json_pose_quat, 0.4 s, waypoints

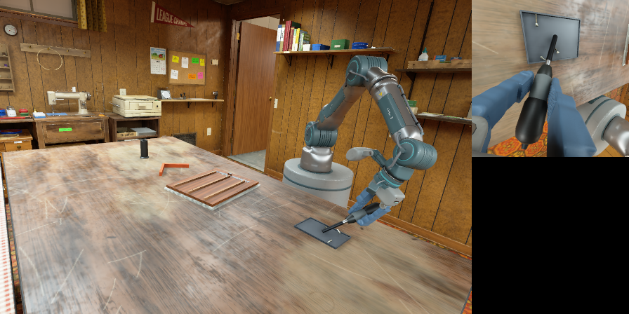R 388 374 834, 2 -46 -89, -33 -84 43, 30. Base. Camera 1193 682 1213, -64 -71 -28, -75 66 7
{"arm": {"position": [0.388, 0.374, 0.834], "rotation": [0.233, 0.958, -0.162, 0.050], "gripper": 0.030}, "base": [0.000, 0.000, 0.000]}

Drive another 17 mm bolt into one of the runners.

{"arm": {"position": [0.389, 0.374, 0.832], "gripper": 0.021}}
